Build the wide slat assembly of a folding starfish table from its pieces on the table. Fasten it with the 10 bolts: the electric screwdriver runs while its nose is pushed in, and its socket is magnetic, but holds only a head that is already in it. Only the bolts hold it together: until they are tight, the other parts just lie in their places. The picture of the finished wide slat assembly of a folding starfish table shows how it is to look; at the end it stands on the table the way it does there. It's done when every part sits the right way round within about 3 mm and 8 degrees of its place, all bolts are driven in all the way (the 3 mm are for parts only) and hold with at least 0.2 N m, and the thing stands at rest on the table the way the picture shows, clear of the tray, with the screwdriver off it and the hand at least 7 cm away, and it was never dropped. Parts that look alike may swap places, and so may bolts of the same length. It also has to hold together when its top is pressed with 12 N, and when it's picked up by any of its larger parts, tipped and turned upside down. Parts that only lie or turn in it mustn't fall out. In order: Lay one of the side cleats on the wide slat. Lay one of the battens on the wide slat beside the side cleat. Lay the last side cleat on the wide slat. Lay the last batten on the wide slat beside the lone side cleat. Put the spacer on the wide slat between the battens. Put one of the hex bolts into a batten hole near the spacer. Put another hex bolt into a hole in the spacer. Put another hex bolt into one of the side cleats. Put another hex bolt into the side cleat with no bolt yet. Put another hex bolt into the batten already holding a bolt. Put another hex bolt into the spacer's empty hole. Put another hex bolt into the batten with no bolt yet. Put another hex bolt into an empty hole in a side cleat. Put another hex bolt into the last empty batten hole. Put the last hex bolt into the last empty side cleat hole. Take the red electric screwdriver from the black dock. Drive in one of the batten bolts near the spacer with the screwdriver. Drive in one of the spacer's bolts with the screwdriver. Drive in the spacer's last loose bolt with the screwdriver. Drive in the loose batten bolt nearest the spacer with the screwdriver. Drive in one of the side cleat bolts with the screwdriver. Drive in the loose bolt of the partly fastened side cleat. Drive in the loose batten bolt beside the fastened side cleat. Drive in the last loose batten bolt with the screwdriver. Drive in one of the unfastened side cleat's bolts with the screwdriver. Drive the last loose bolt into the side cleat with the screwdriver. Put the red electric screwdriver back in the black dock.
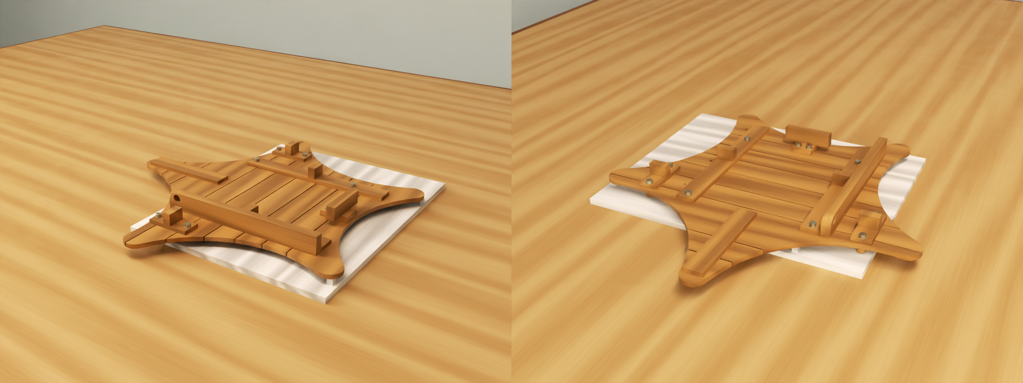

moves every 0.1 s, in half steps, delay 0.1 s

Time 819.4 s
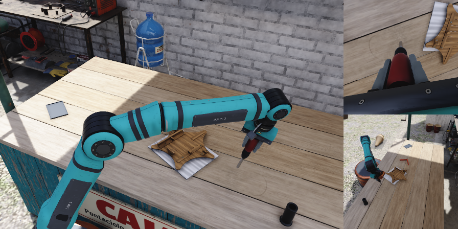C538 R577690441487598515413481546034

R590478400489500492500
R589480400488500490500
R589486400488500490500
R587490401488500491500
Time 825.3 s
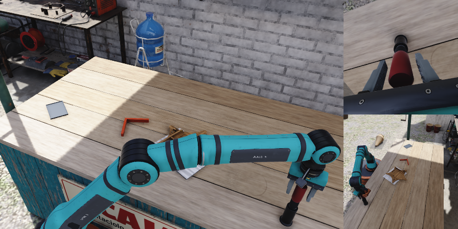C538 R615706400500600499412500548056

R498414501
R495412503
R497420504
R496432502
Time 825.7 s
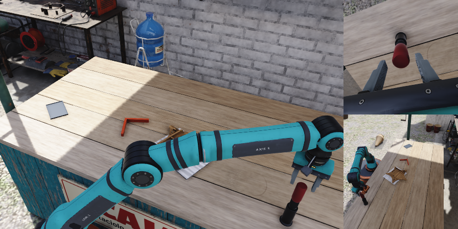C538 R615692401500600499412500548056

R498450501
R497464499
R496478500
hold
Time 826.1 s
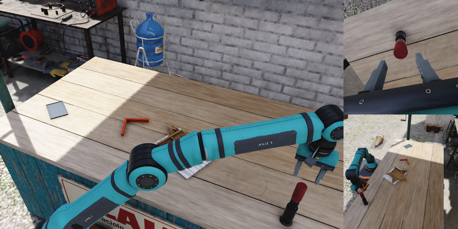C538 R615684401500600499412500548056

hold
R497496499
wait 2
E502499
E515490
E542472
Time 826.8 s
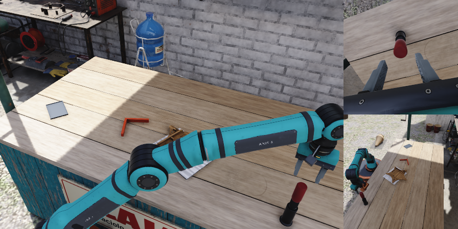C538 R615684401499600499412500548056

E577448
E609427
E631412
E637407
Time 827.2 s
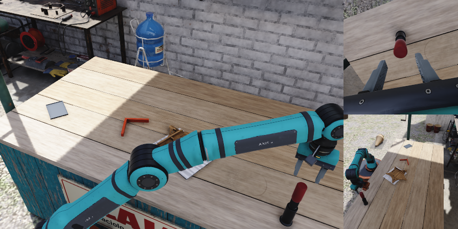C538 R615684401499600499412500548056

E629413
E605429
E570453
hold
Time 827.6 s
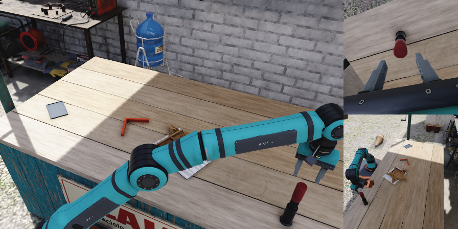C538 R615684401499600499412500548056

hold
hold
hold
hold
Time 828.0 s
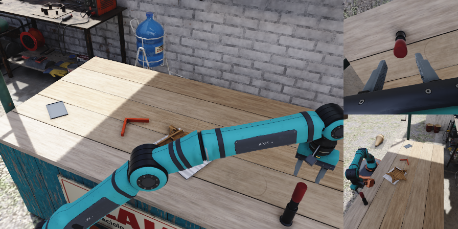C538 R615684401499600499412500548056

hold
hold
hold
hold
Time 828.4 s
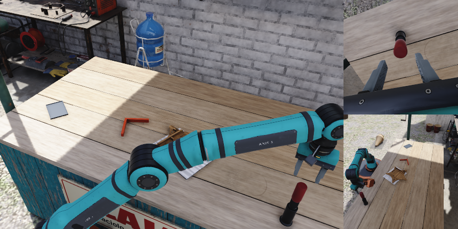C538 R615684401499600499412500548056

hold
hold
hold
hold
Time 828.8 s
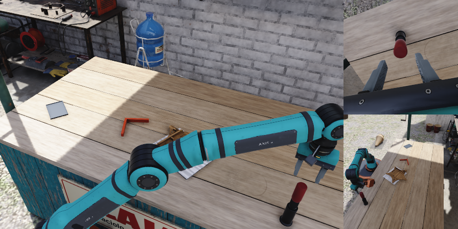C538 R615684401499600499412500548056

done
